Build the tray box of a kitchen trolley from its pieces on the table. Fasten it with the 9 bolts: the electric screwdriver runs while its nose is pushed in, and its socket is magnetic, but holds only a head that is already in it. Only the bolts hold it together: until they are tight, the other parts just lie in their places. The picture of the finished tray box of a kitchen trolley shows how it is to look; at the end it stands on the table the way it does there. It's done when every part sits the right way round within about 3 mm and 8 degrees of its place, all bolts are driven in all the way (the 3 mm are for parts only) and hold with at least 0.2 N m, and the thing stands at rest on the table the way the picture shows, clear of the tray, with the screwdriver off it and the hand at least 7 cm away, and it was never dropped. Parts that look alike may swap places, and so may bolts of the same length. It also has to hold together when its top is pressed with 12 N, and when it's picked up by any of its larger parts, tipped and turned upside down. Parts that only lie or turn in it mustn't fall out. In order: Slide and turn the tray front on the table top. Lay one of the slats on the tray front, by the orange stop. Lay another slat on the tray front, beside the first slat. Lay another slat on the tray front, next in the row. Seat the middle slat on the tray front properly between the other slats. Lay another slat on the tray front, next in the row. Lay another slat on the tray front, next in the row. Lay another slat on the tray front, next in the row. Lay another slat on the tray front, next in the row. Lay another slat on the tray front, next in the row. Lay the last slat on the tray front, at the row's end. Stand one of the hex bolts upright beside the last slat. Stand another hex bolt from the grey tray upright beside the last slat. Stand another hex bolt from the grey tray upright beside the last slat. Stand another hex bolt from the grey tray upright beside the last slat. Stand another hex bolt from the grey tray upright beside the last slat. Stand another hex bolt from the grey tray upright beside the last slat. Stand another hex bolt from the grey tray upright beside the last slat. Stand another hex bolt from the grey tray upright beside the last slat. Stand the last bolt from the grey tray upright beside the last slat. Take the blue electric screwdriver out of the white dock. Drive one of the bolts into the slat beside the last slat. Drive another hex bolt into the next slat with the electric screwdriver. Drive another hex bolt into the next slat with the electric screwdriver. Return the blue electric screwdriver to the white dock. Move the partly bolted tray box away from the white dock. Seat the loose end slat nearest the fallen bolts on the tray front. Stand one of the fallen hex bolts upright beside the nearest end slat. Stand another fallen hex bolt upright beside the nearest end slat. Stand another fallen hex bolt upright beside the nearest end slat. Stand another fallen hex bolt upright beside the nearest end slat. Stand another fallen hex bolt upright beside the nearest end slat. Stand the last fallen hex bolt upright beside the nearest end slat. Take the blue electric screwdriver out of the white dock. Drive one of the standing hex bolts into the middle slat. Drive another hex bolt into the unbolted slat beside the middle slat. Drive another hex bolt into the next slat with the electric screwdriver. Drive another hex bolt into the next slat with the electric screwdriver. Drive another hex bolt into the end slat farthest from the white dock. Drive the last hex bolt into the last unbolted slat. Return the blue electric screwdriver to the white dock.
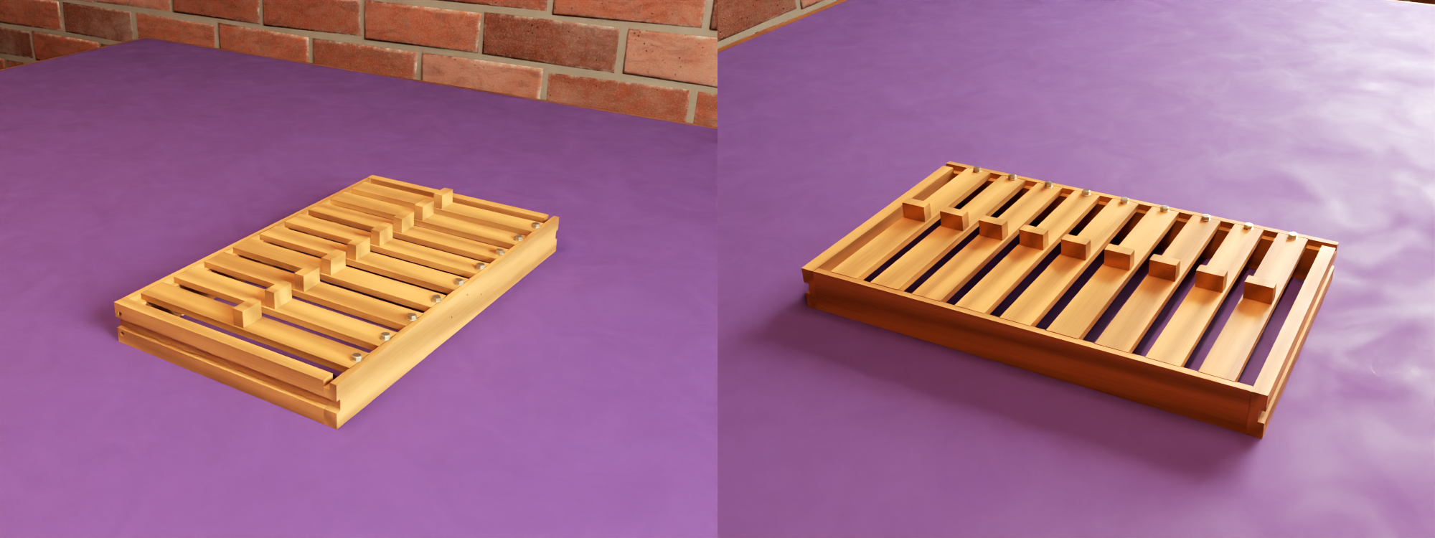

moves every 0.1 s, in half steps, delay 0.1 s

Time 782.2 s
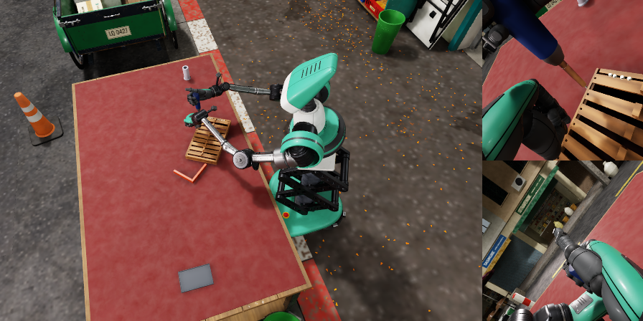C555 R431833570467495406406500533000t566595580i522549584m505544581r488541575l471549578e550863619 L430880568500600501565500424000t521456581i517452625m507457574r490460566l478461559e501845488

L502498499
Rm500500495
hold
R502498499
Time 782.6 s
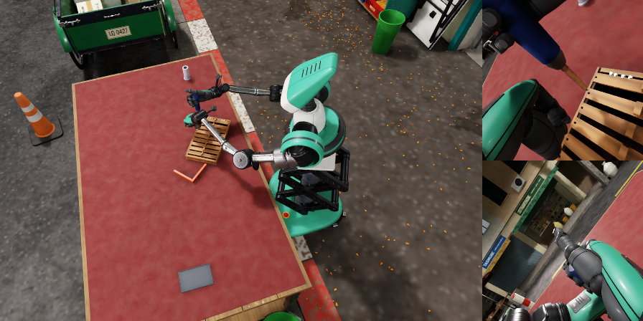C555 R431835570466495406406500534000t566595580i522549584m505544581r488541575l471549578e550864618 L430880568500600500565500424000t521456581i517452625m507457574r490460566l478461559e501845488

Rr500500496
hold
hold
Rl500499499
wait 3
